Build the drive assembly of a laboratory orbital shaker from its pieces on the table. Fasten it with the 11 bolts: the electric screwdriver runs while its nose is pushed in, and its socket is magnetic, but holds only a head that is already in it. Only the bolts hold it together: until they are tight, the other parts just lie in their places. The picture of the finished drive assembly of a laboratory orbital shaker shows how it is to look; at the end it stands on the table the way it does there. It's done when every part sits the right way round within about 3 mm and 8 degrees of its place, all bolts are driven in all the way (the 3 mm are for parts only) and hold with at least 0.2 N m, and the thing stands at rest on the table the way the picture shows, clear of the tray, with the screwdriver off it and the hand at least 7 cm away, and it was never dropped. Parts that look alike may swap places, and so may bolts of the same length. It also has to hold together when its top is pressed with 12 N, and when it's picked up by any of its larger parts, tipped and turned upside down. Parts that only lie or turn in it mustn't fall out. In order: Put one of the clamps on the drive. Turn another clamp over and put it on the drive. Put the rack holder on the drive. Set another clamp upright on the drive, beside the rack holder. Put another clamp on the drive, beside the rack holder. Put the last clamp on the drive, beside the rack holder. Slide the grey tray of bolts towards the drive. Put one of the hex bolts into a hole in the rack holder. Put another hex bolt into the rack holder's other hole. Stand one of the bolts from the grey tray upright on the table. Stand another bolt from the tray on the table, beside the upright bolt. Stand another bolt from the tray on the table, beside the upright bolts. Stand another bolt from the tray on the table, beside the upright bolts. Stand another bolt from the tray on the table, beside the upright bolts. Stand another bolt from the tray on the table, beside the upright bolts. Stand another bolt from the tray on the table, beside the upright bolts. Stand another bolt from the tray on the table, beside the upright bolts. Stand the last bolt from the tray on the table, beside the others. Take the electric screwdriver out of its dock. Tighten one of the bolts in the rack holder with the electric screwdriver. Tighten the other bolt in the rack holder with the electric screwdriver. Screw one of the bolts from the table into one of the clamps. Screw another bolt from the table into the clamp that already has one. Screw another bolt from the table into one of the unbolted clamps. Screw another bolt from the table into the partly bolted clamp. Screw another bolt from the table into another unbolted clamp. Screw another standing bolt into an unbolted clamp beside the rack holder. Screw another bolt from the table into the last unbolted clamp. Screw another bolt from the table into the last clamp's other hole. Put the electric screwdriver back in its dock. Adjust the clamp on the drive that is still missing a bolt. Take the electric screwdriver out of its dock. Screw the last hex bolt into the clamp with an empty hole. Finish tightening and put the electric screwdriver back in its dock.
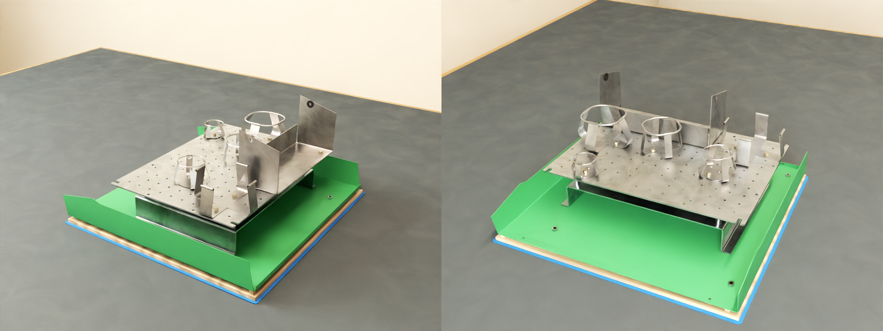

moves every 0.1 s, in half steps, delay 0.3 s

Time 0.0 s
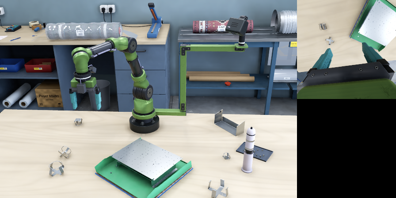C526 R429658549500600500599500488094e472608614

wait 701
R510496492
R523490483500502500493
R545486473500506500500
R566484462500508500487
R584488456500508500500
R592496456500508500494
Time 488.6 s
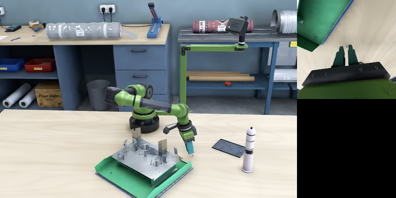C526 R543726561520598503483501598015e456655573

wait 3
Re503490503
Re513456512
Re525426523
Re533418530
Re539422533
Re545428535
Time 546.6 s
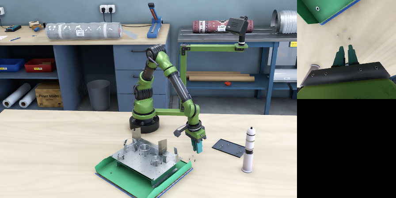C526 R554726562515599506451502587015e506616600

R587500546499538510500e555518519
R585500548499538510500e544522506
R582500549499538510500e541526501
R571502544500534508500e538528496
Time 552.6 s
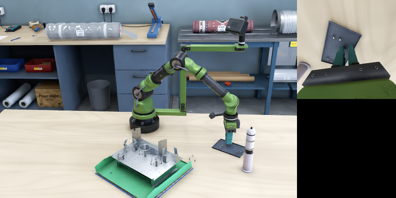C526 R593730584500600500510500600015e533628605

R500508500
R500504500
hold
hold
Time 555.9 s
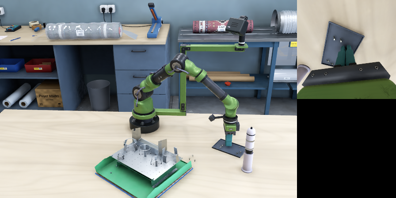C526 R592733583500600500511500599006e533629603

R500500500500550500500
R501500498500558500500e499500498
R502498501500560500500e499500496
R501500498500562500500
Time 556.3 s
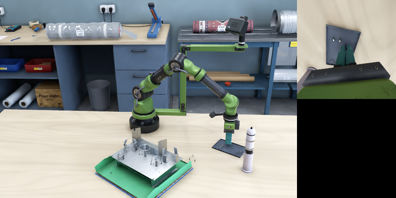C526 R592731583500600500532500595006e531629602

R501500498500562500500
R501500498500562500500e498500499
R500500500500562500500
R498500499500562500500e497500495
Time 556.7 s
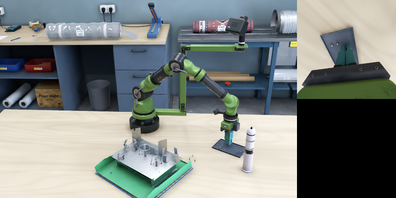C526 R592731583500600500570500571006e531629601

R500500500500562500500
R501500498500562500500e500500500
R502500499500560500500e497502495
R500500500500560500500
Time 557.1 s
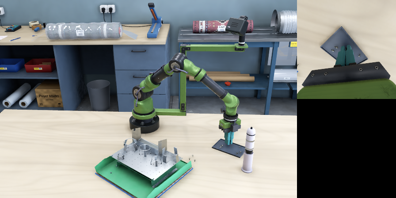C526 R592730582500600500595500532006e531629602

R500500500500554500500e500500500
R500502500500542500500e498502493
R499514498500526500500
R500520500500512500500
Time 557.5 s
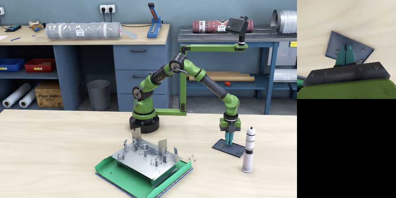C526 R592731582500600500599500488006e531629601

R500514500
hold
hold
hold
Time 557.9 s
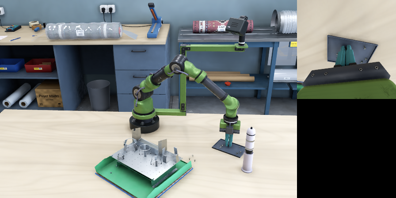C526 R592733582500600500596500471006e532630600

hold
hold
hold
R500500500500500500515
R500500500500500500505
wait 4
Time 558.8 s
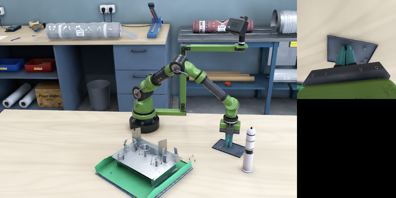C526 R592733582500600500596500471010e532631600

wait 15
R499496502501500498500
R499488502502500499500
R501486502511500497500
R504490501525500492500
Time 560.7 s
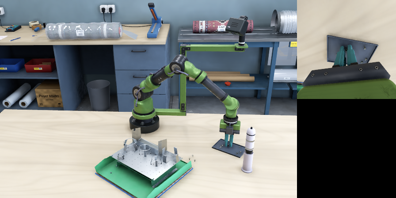C526 R592733582500600500596500471011e532631600

R502498501536500491504
R501498502540500488500
R501498502540500488500
R502496501540500488500
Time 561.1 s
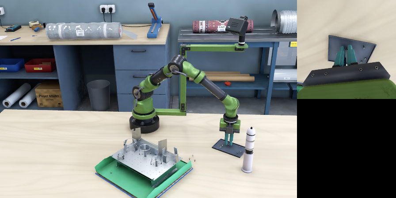C526 R593731583503600509596500471011e529631597

R501496502540500488500
R501496502541500486500
R501496502541500486500
R502494501540500488500
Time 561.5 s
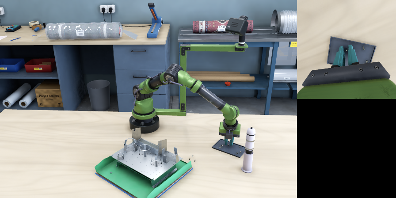C526 R593731583511592538596500472015e524638586

R502494501542500489500e488568461
R502494501542500489500
R502494501536500489500
R502494501529500491500
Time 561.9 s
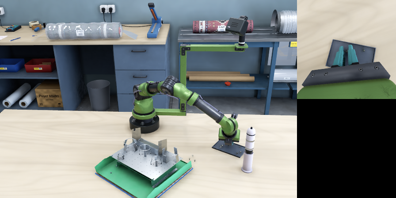C526 R593729583519575563596500472015e520649576

R500496500520500495500
hold
R500500500502500499500
R500500500
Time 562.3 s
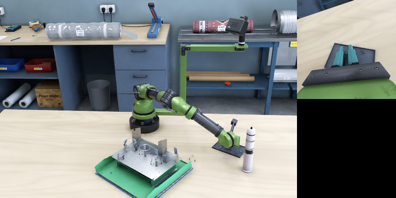C526 R594728583524554581596500472015e519662571

hold
hold
hold
hold
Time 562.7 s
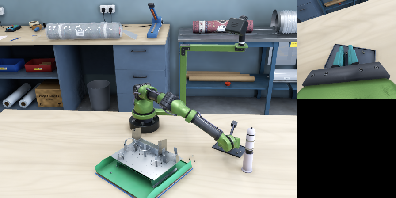C526 R594728583525550583596500471015e519665570

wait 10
R500500500500500500496
R498504501
R495510503500498500500
R495514503500498500506
R498514501
R498510499
hold
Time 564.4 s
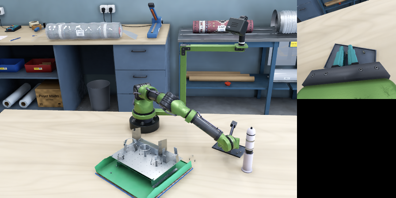C526 R593729584524550583596500472011e519665570

hold
hold
hold
hold
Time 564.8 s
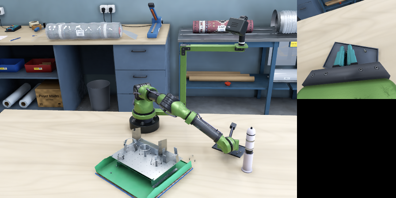C526 R593731584524550583596500472011e519666570

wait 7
R500500500500500500489
hold
hold
hold
hold
hold
hold
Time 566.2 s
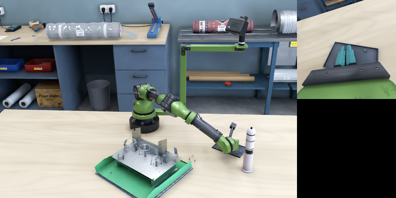C526 R593731584524550583596500472007e519666570

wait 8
R500498500
R500486500
R499470498498500501500
R486458490489500503500
R472454482478500506500
R457472474464500511500
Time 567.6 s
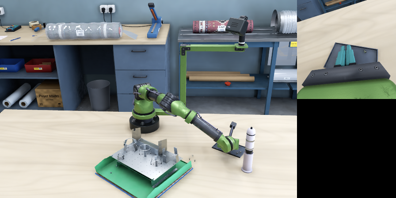C526 R593729584524550583596500472006e519665570

R446492469453500514500
R431506463443500518500
R421510456437498520500
R415510452432498521500
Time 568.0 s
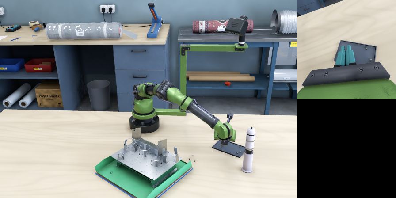C526 R586722579521568571596500472006e514651573

R415506452430500523500
R421504454432500521500
R427504456437500520500
R439508465448500517500
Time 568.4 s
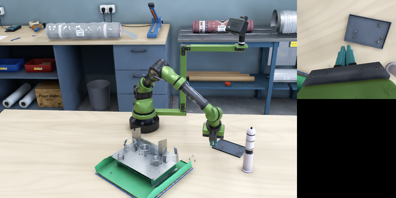C526 R569723570509595531596500472006e509630584

R451516472459500514500
R469530483473500509500
R485542494486500505500
R496538499
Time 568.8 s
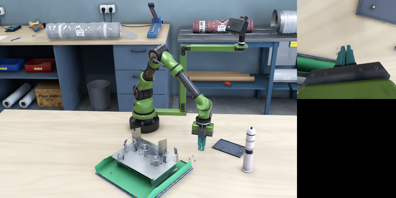C526 R554725562496599489596501472006e509617600

R500526500
R500512500
hold
R500500500
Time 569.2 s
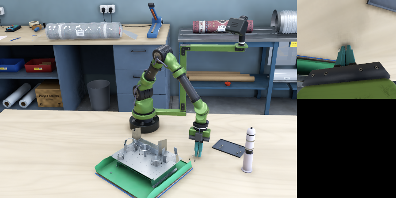C526 R551732560492598480596502472006e513618602

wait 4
R500500500500500500515
R500500500500500500509
hold
hold
hold
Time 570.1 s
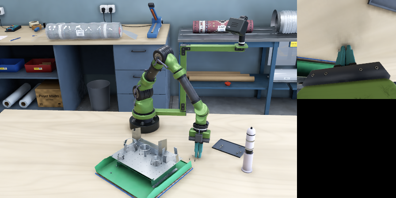C526 R551733560492598480596502472006e514618601

hold
hold
hold
hold
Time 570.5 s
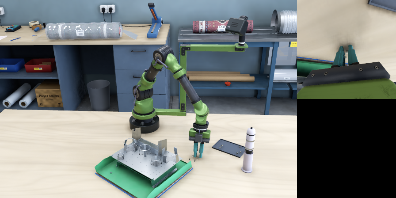C526 R551733560492598480596502472015e514618601

hold
hold
hold
hold
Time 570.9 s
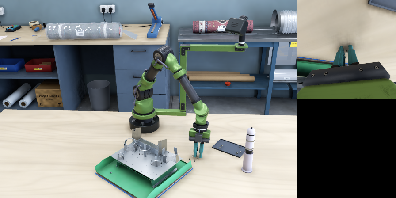C526 R551733560492598480596502472015e514618601

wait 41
R500498500
R502486501
R502472501500498500500
R506466502500492500500
R513468506502484501500
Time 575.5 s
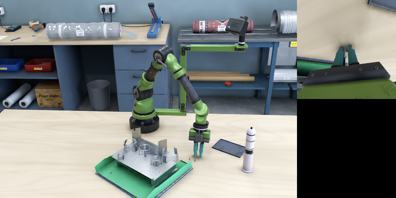C526 R551733560492598480596502472015e514618601

R524482513504468499500
R534494520504452499500
R543500526506438500500
R550500530508432500500
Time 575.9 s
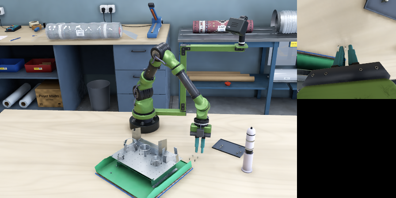C526 R553726561494598480598502480015e511616604

R552500530510430501500
R551500532510428503500
R549500532508428502500
R549500532507428504500
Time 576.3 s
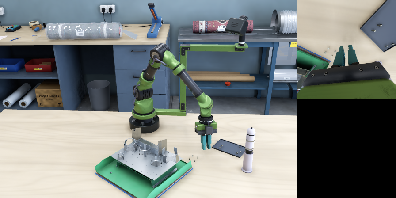C526 R563726567503599485597502526015e510616602

R547500531507428506500
R547500531507428506500
R547500531505428505500
R546502529504430507500e527532478
